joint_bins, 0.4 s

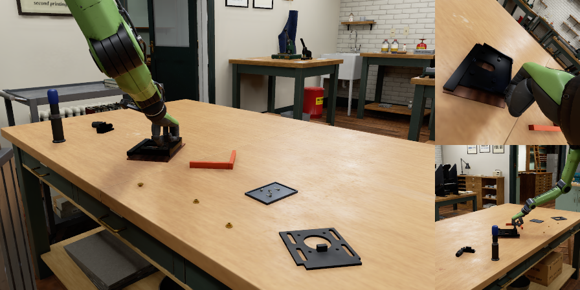R joints -7 25 74 -38 43, 412 -402 38, 0 0 -100, 83 -56 0, 0, tips 21 44 80, 16 53 126, 6 44 74, -10 40 66. Torso joints 886. Base. Camera -723 -386 389, 94 -16 -29, -17 -99 -1

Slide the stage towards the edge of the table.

122 127 135 129 126 0 128 128 128 128 124 127 128 128 128 128 128 128 128 128 128 128
